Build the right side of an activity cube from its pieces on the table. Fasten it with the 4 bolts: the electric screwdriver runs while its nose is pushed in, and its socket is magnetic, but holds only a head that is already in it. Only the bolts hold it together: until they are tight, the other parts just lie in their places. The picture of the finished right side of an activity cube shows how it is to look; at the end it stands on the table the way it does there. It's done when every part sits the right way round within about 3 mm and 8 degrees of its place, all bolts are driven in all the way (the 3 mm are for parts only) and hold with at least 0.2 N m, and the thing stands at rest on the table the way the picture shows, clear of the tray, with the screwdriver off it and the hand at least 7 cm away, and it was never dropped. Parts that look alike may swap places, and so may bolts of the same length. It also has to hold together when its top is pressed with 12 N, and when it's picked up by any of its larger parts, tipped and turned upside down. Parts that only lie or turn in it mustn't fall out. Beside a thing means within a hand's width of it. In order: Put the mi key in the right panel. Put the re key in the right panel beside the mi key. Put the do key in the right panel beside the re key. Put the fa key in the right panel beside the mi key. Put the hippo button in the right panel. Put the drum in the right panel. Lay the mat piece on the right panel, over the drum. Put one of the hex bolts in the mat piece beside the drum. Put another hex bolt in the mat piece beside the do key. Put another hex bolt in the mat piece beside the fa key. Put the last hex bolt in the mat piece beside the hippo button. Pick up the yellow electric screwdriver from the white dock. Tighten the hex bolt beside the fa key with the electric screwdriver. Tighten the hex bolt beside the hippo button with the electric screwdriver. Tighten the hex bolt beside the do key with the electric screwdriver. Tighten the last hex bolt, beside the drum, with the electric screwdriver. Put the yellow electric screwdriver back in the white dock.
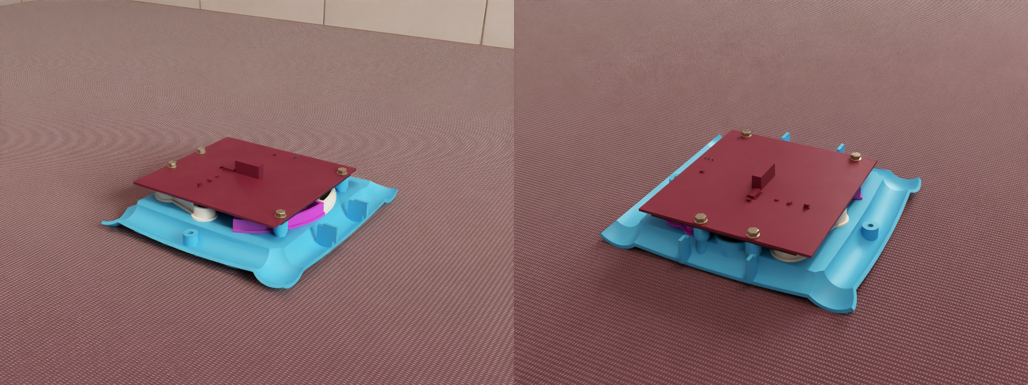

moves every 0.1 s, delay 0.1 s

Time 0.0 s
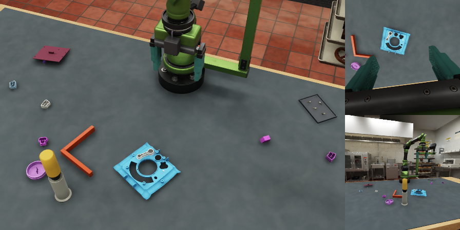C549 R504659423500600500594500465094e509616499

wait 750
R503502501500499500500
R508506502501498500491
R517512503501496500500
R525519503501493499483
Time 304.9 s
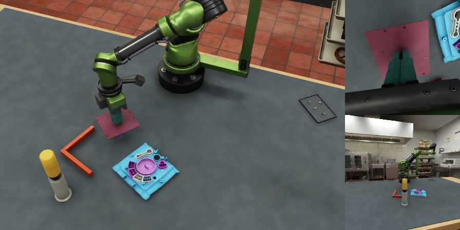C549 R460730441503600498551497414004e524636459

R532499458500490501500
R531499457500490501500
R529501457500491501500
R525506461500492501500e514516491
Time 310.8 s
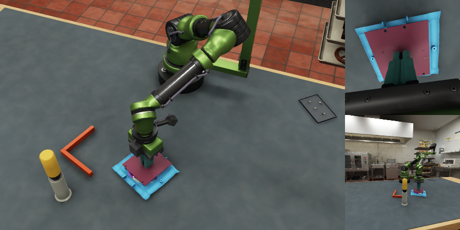C549 R483739410500600500570500428004e539649453

R501502500
R501502500500499500500
hold
hold
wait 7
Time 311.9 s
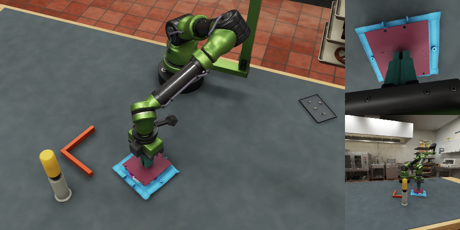C549 R483739410499600500570501429004e539649453

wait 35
R500500500
hold
hold
R500499499500501500500
hold
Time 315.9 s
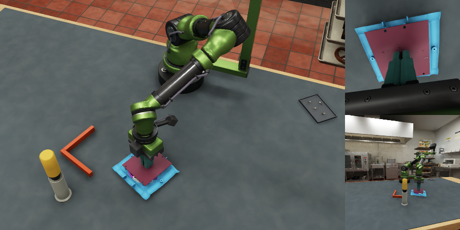C549 R483739410499600500570500429004e539649453

R500500500
R500502500
R501503500
hold
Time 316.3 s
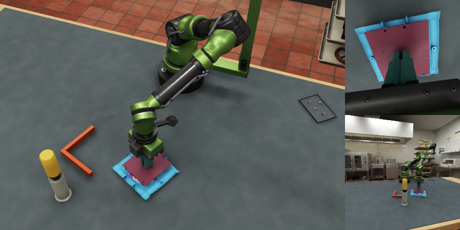C549 R483739410499600500570500428004e539650453

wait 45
R501502500500500500514
R501502500500500500509
hold
R500502500
hold
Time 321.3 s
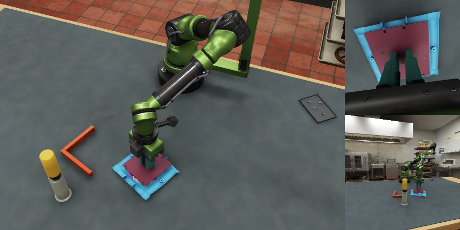C549 R483740410499600500570501428019e540650453

hold
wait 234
R500499500
R500496500
R502492501500499500500
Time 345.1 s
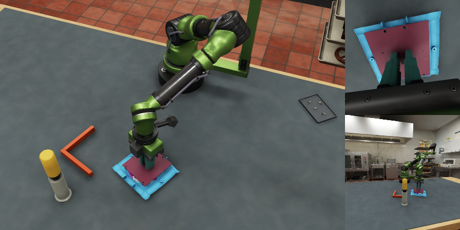C549 R483739410499600500570501428013e539650453

R508489503500495500500
R515488506501491500500e504484516
R525488510501487500500e501474525
R534489513500482500500e498467533
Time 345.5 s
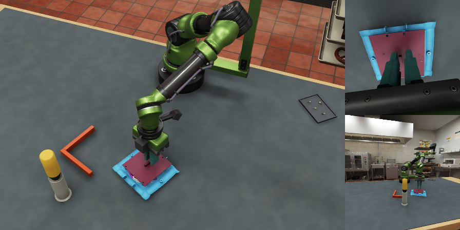C549 R487735411499600501576501435013e541646457

R542492515500477500500e493464538
R547494517501475500500e481463539
R549496517500474499500e474467537
R549497517500474499500
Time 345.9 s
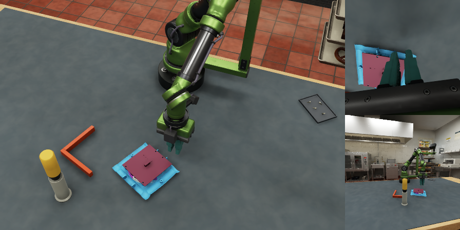C549 R506731418499600500593501465013e537630472

R547498518500474500500
R547499518501474500500e483487519
R547500519501474500500e485491514
R548500519500474500500e490494510
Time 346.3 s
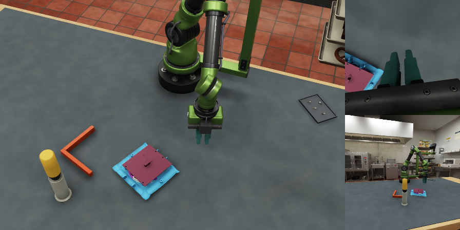C549 R526731426499600500600501503013e529622483

R550500518500474499500e494496507
R550499516501474499500e497499502
R548500516501474500500e499501498
R547501517500474500500e501502496
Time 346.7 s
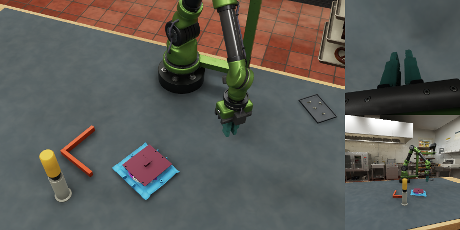C549 R547731433499600500591501541013e526620486

R548502519500474499500e503503493
R549502520500473499500e506505491
R549501519500473499500
R548502519501474500500e513508488
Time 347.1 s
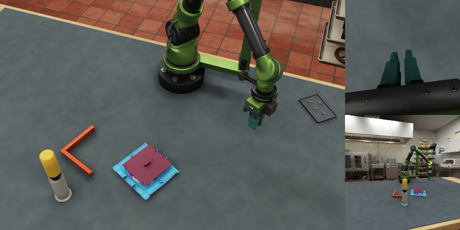C549 R568731441499600499568501573013e527622484

R548502520501474500500e512510484
R548502519500474499500
R548502517500474499500e517515482
R549503517500474500500e518519478
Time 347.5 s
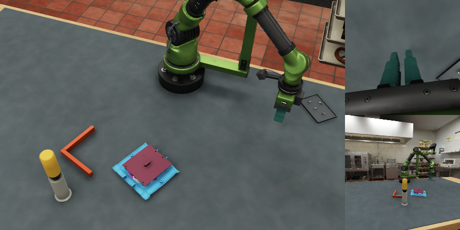C549 R588732449499600500535501594013e533626478

R549504518500474500500e520523476
R550505520500474499503e523527477
R549506519500474499500e525531478
R546507518500475499500e526534480
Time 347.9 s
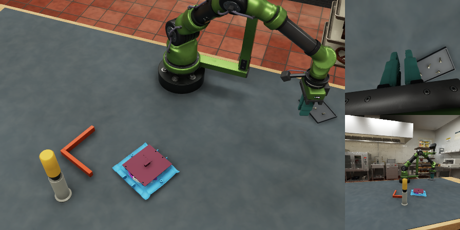C549 R610734457499600500497500600013e542636469

R540507515500478500500e524533485
R533505512500482500503e521528490
R524503509500487499503
R515503506500492499503e510513498
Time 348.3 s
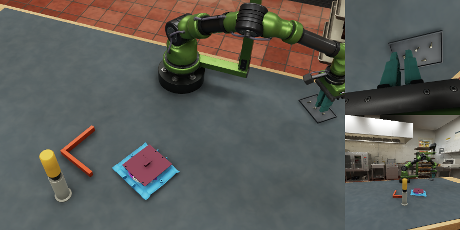C549 R626736463499600500467500594016e553649462

R507502503500497500495
hold
hold
hold
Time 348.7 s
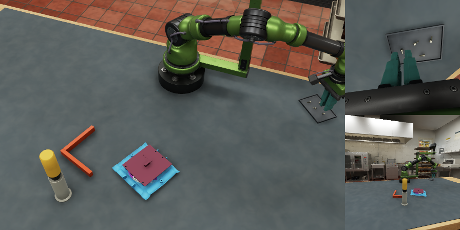C549 R629737465499600500462500593011e556653462

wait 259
R500501499
R500502499500499499500
R499505499e497504494
R496508499
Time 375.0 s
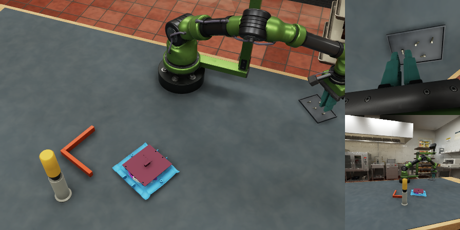C549 R628738464500600500462500592011e555653462

R495511498499500500500e496507491
R495512498499500499500
R496513499
R498511499
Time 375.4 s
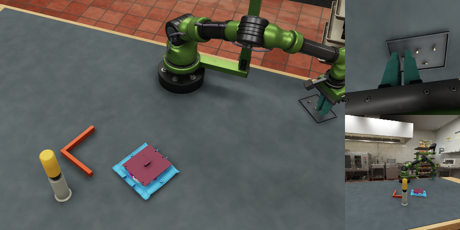C549 R627742464501600499462502592011e554656458

R499509499
R500506499
R500504499
hold
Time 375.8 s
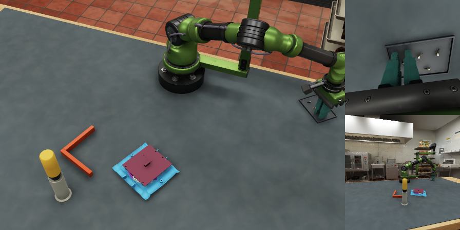C549 R626746463501600499462501592011e554657457

hold
R500500500500500500496
hold
R500500500500500500496
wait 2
R500500500500500500497
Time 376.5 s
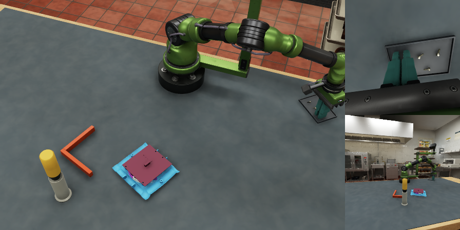C549 R626746463501600499462501592007e554657457

hold
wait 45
R499498499
R498494498499500500500
R491490496498502502500
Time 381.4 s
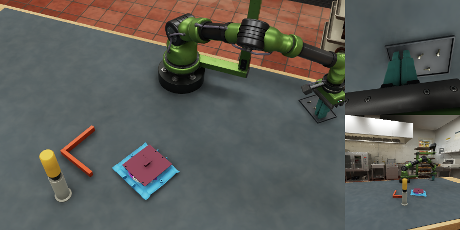C549 R626746463501600499462501592006e554657457

R482487494496503503500
R470488489494504505500
R460489484492506507500
R454490482491508510500
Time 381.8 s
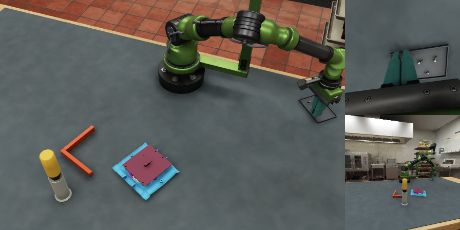C549 R619741460497600493465505593006e550651458

R451490483491508511500
R448491483492508512500e482481507
R446492482492508512500
R446493483493508513500
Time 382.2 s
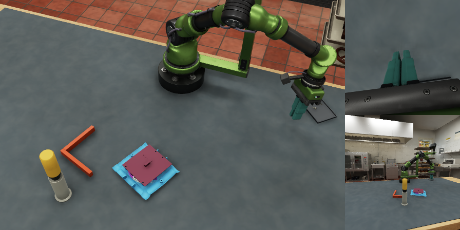C549 R598737453481597482475513596006e542641462

R448493484494509514500
R449493484495509515500
R449493484496509515500
R449493484497509515500
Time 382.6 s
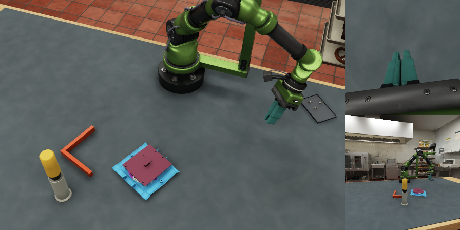C549 R575734446460589477484518597006e536635465

R447493485498509515500e491497498
R446493486499510516500
R446495487500510516500
R446496487502510515500
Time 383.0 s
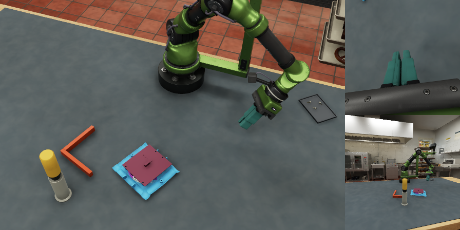C549 R552731439439577482494518598006e532634465

R446497486503510515500
R447497486504510515500
R447496487504511515500
R448497487505511515500
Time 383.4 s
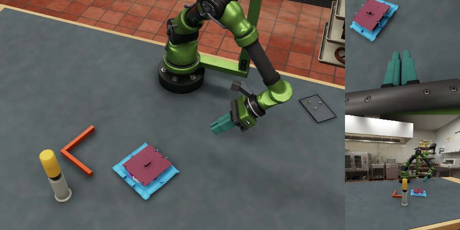C549 R529729433422562495505514599006e530635462

R449499487506511515500
R449499487507511514500e492518480
R449498487508511513500
R453501488508511512500
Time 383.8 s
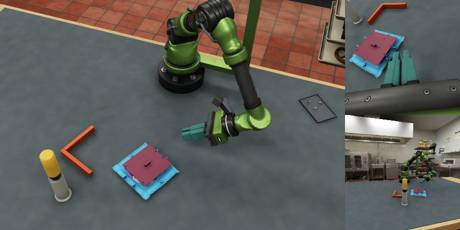C549 R507728428411543514519508598006e527641455

R459504490508510510500
R469508493506507507500
R480512496504505505500
R490512498502502503500
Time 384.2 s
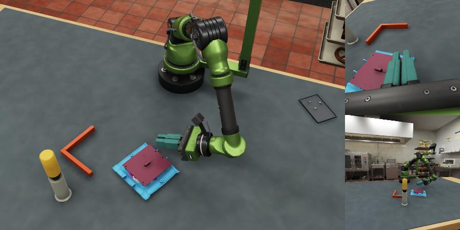C549 R489730424409528531533500594006e525650447

R497510499
R500506499500500500500
hold
hold
